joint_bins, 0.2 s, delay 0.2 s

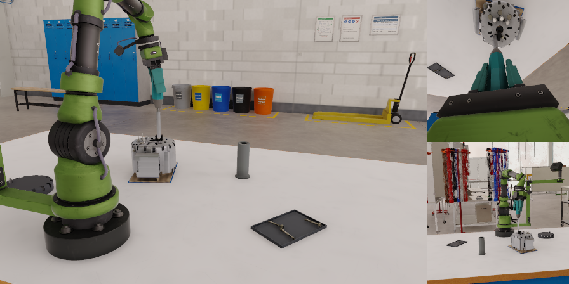R joints 10 8 24 92 -41 89 41, 401 38 279, 13 -16 -98, 78 63 0, 36. Camera -504 -452 383, 91 31 -26, 33 -94 1

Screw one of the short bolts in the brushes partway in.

128 128 128 126 127 130 127 70
